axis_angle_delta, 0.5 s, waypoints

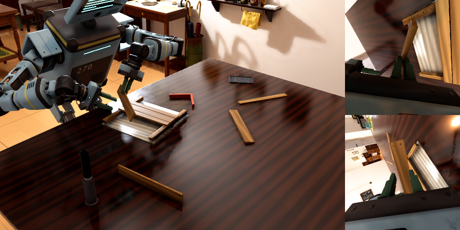R 530 -211 211, 44 75 -50, -25 -44 -86, 33. L 445 -70 185, 4 -56 -82, 44 75 -50, 7. Base. Camera 1611 -1023 920, -58 64 -50, 74 67 0

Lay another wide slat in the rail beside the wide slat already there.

right position: 0.1 -0.1 -0.1; rotation: 0.52 0.77 0.37 0.2
left position: 0.2 -0.1 0.0; rotation: 0.44 0.83 -0.34 0.1; gripper: 0.5
base: 0.1 -0.1 0.0
